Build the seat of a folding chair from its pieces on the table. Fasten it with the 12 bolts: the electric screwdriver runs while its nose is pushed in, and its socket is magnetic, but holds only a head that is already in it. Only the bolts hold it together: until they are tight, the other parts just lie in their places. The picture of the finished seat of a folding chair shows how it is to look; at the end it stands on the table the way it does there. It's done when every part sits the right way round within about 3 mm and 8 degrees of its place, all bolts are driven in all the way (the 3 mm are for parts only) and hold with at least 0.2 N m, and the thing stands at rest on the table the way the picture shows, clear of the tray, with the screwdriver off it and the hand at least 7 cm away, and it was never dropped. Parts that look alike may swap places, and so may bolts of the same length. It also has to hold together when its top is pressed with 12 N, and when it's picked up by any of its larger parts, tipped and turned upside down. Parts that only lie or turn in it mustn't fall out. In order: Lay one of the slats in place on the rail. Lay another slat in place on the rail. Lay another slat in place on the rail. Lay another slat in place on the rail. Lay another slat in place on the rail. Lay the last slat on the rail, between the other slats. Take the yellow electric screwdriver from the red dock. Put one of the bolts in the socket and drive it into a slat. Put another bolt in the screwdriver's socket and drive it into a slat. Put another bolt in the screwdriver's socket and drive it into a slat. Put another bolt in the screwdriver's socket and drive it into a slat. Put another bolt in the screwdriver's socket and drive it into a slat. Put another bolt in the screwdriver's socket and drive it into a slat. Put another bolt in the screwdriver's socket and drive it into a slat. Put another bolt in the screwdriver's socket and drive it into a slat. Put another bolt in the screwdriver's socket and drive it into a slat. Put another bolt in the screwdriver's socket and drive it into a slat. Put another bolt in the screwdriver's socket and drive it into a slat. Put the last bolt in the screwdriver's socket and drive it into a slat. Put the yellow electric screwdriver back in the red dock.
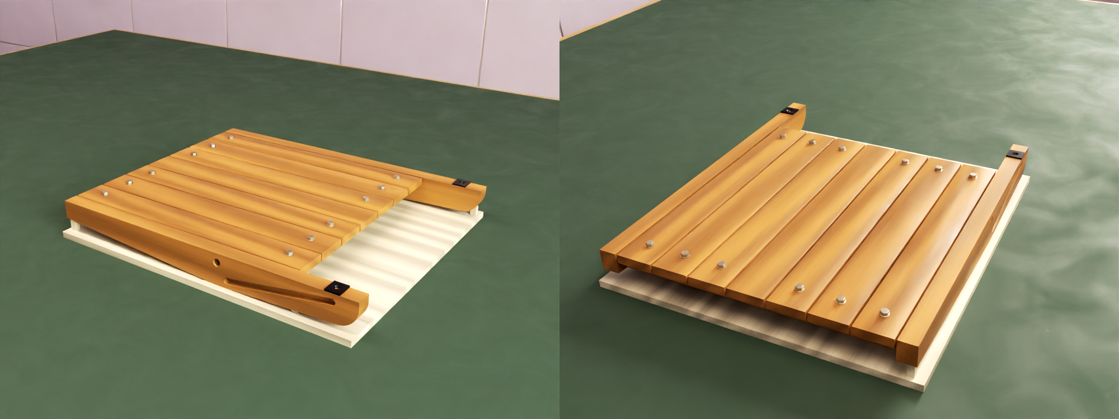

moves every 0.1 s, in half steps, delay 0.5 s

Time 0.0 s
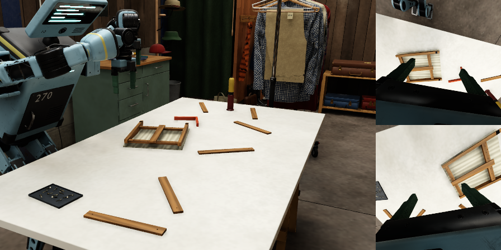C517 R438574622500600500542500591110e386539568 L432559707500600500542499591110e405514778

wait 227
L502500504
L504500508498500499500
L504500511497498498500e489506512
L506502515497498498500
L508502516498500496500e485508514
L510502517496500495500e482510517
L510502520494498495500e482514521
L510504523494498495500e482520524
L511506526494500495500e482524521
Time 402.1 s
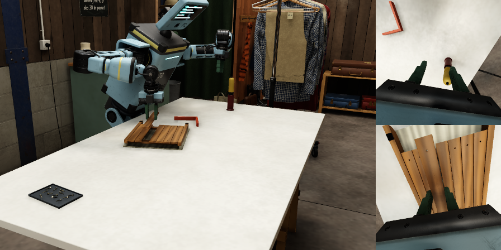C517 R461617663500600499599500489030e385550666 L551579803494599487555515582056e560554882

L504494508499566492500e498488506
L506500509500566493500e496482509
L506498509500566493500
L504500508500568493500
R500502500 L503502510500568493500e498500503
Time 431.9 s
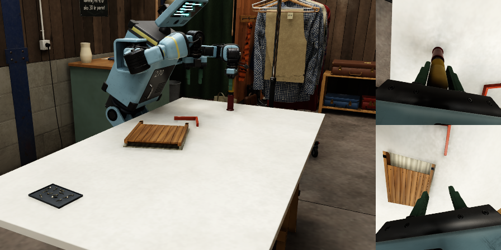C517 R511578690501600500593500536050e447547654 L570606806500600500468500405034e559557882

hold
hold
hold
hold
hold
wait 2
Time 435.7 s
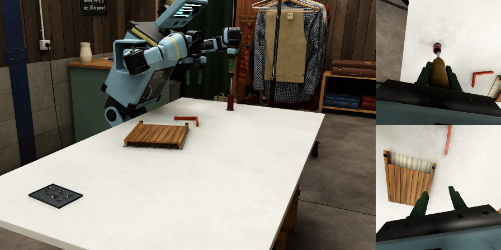C517 R509578688500600500593500536050e445548652 L569576803500600500467500406034e559543877

B494478499
B493477499
B493475499
B493473499
B492471499
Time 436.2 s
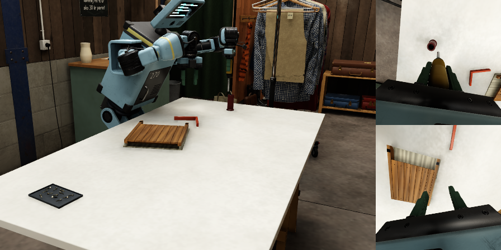C517 R503578681500600500594500535050e439548645 L563576796500600500467500406034e553543869

B492470499
B492468499
B491467499
B490466498
B490465498
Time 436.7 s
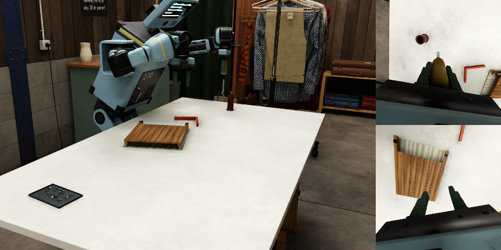C517 R494578669500600500594500535050e429548634 L554576784500600500466500406034e544543858

B490463498
B490462499
B490461499
B489461498
B489461498
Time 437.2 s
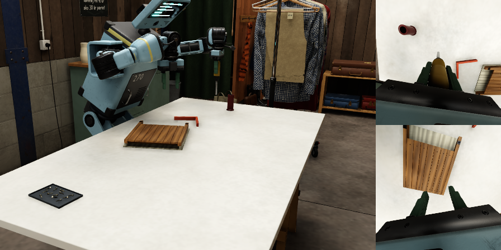C517 R481578654500600500594500534050e416548619 L542576769500600500466500406034e532543843

B489460498
B489460499
B489460499
B489460498
B489460498
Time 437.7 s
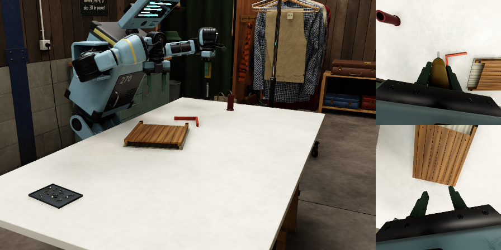C517 R466578637500600500594500534050e401548602 L528576751500600500465500406034e519543825

B489460498
B489460499
B489461499
B490462498
B490463498
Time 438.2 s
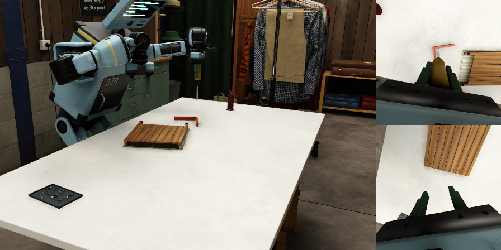C517 R449578618500600500594500533050e386548585 L511576732500600500465500406034e505543807

B490464499
B490465499
B491466498
B491467498
B491468499
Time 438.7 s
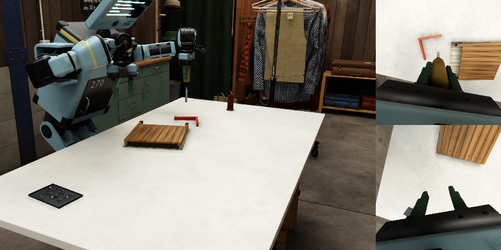C517 R434578601500600500594500533050e370548568 L497576714500600500464500407034e491543790

B492470499
B493472499
B493474499
B493475499
B493477499
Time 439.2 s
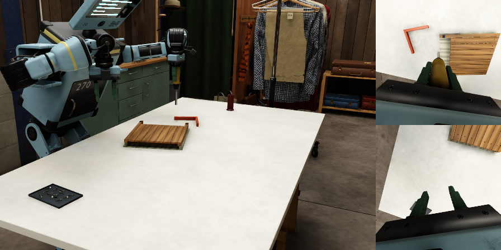C517 R421578586501600500595499532050e357548554 L485576699500600500464500407034e478543775

B494479499
B495482499
B496484499
B496486500
B497487500
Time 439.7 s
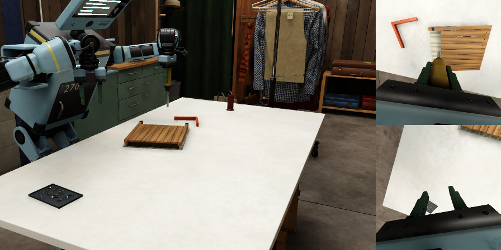C517 R412578576501600500595499532050e347548543 L476576689500600500463500407034e469543763

B497490500
B498492499
B499495499
B499497500
hold
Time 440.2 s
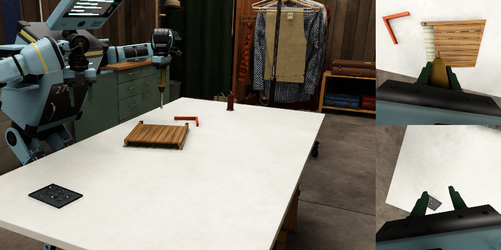C517 R406578570501600500595499532050e341548536 L470576682500600500463500407034e463543756

hold
hold
hold
hold
hold
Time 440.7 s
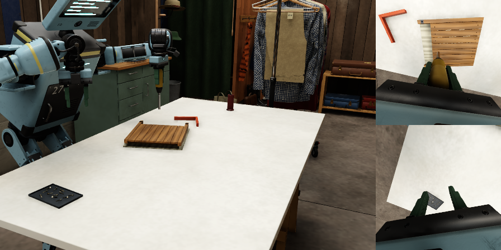C517 R404578567501600500595499532050e339548534 L468576680500600500463500407034e462543754

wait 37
R500500500500500500497
R498510489500490500500 L494496485500496500500e501488488
R495522476500476500492e482510497 L488494466500490500500e505476474
R492538457500458500500 L484492441500484500500
R487552443500442500494 L480492423502478501500e512482427
R488552436500436497500e452516497 L474478408498476499500
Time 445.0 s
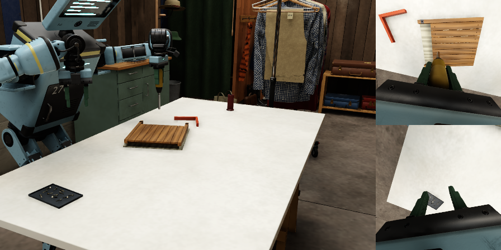C517 R404578567500600500595500533047e339548534 L468576680500600500463500407034e462543754

R483564435500434500494 L466486405500476500500
R483562435500434500500 L468482406498476499500
R482564437499434502494 L468488409500474500500
R484556438498434499500 L471482408498474499500
R483552440498434499494 L471484408500476500500
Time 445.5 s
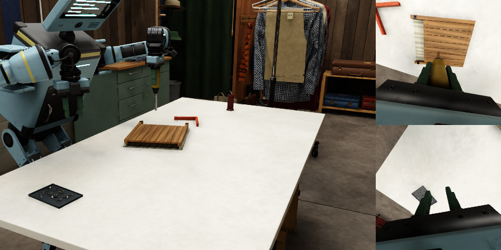C517 R402589556501600500574499568036e330553533 L464574664500600500478500402034e464537739

R483554440498434499500 L469484407500476500500
R485560439500434500494 L469484407498476499500e468478409
R485562436500434500500e489506502 L474484418498478499500
R487562438498434499497 L479486434498480499500
R491554446498440499500 L485492454498486499500
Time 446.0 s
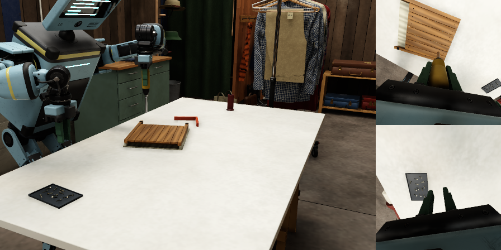C517 R397605539500600500521500598018e320557534 L456570638500600500502500400034e462532713

R492548457500448500500 L490498470500492500500
R496534469500462500500 L496498485500496500500
R497522478498476499500
R498510489498488499500
hold
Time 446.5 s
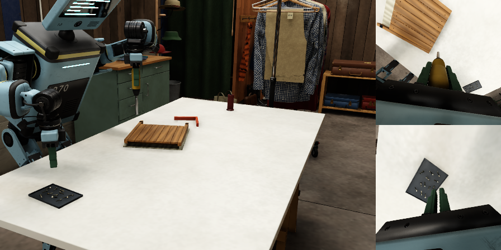C517 R393622521500600501457499590007e318559534 L449567617501600500522500402034e454528694

R500500500
hold
hold
hold
hold
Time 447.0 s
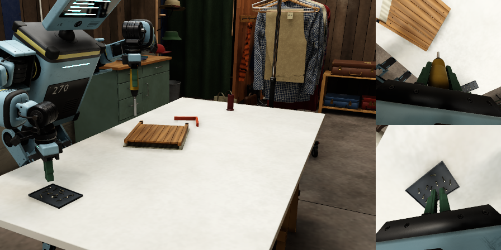C517 R393627517500600500443500582007e318561534 L449567616501600500523500403034e453528692

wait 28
R500512500500496500500
R503528500500492500500
R504542498499488502500
R504546498499488502500
R502538501500492500500
R500524500
R500514500
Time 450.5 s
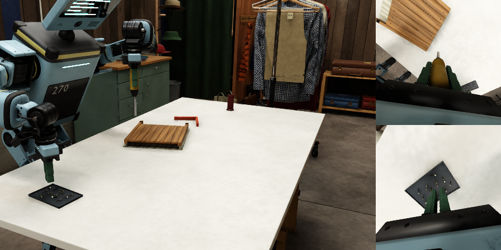C517 R393630517500600500441500581007e319562534 L449567616501600500523500403034e453528692

R499508502
R499504502
hold
hold
hold
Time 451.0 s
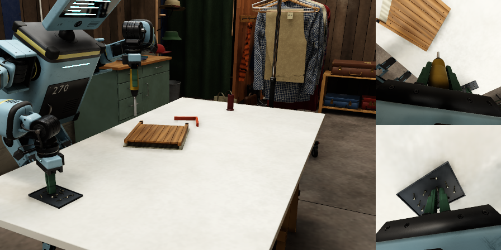C517 R393638517500600500437500577007e321565535 L449567616501600500523500403034e453528692

hold
hold
R500502500
hold
R500502500
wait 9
R500502500500500500493
hold
hold
hold
hold
hold
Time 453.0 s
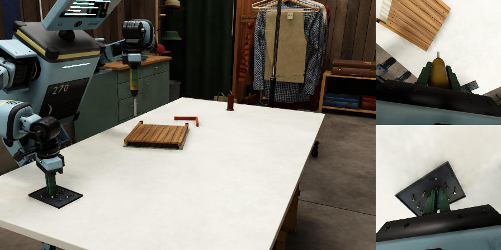C517 R393639517500600500437500577002e321565535 L449567616501600500523500403034e453528692

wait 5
R500490500
R497472500
R504456511504508498500
R512452527511520496500
R524462545516532495500e504486498
R533476559524544495500
R540486567528550496500
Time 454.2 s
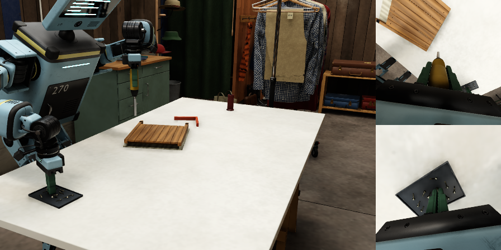C517 R393635517500600500437500578002e320564534 L449567616501600500523500403034e453528692

R540492570530552497500
R540494570531552498500
R540492570532550501500
R539488569532550504500
R536486569534548505500
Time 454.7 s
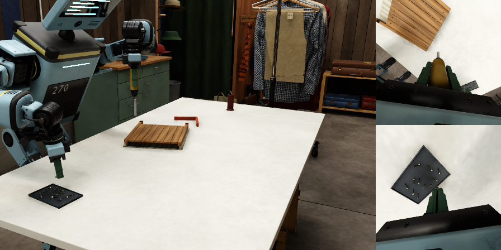C517 R400627529507599516465487593002e322562534 L449567616501600500523500403034e453528692

R536486569536546509500
R537488570536546512500e517506500
R539488569536546512500
R534488568538544513500
R533488567540542517500
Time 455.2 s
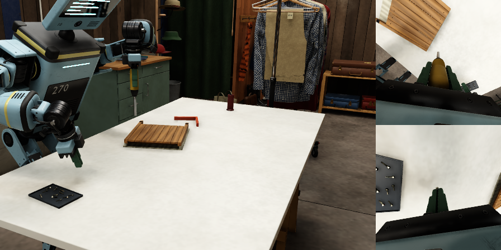C517 R411625549518591538511459591002e325566535 L449567616501600500523500403034e453528692

R534490568540540520500
R535490566540538520500
R535488566542536521500
R537488567542534524500e527516508
R537486567542532527500
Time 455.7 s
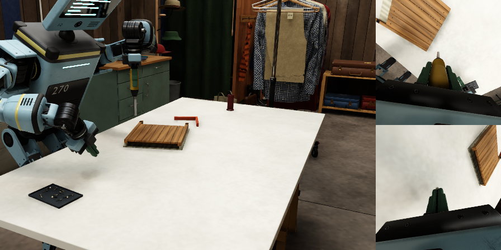C517 R421621567527576559551437559002e330569535 L449567616501600500523500403034e453528692

R537486567542530527500
R537486567544526528500
R537484567546524529500
R537484567544522531500
R537482565544520531500e535522516
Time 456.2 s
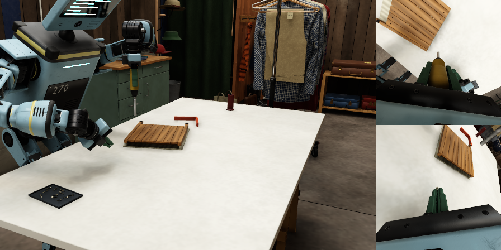C517 R431618586534557574577438512002e336574537 L449567616501600500523500403034e453528692

R537484565545518533500
R534486558542514531500e530544527
R530490550537510527500e521558533
R521494536529508522500
R512496524518506513500e506530519
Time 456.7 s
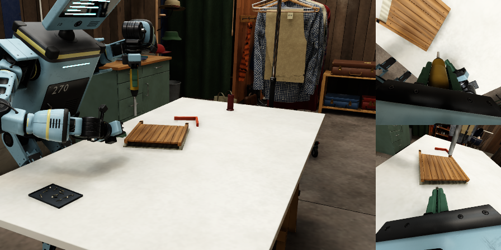C517 R442613606540532586590471469002e345581541 L449567616501600500523500403034e453528692

R505498514511502506500
hold
R500500500500500500500
hold
hold
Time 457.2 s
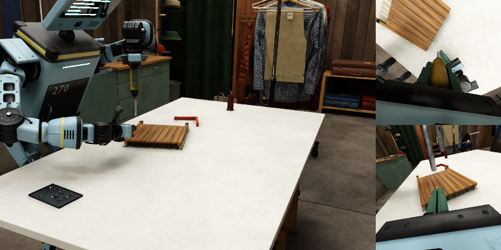C517 R448611616542517589591498458002e351592548 L449567616501600500523500403034e453528692

hold
hold
hold
hold
hold
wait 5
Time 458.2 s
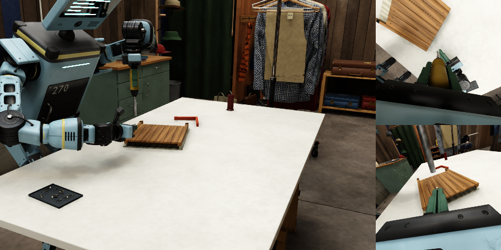C517 R448612616541516590591500458002e351593549 L449567616501600500523500403034e453528692

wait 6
L500502500
L502522501
L502540504
L502536504
L499522502
L497512500
L497510500
L500510500
L502510501
L500510500
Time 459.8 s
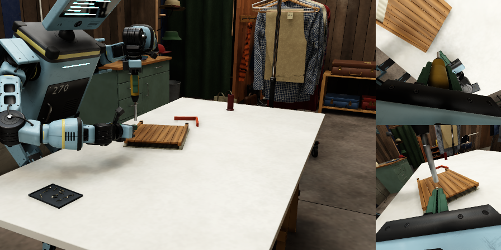C517 R448612616541516590591500458002e351593549 L449574617501600500523500403034e455532693

L499512502
L499512502
L500512500
L499512502
L497512500
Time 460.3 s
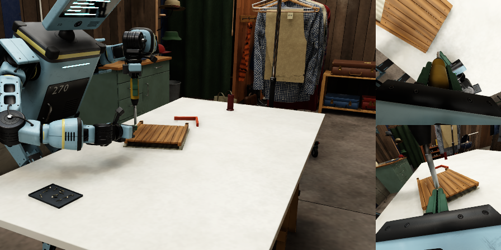C517 R448612616541516590591500458002e351593549 L449577617500600500523500403034e455534693

hold
R500492500
L500510503
hold
L499506502
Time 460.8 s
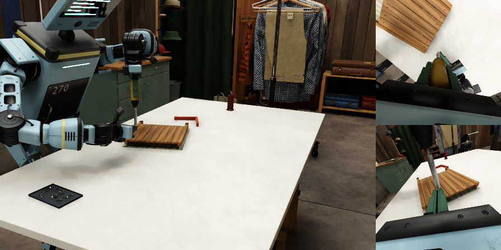C517 R448612616541516590591500458002e351593549 L449578617501600499523499403034e455534693

L496500502
L496500502e498492499
R500498500e500498500
Le500500500
hold
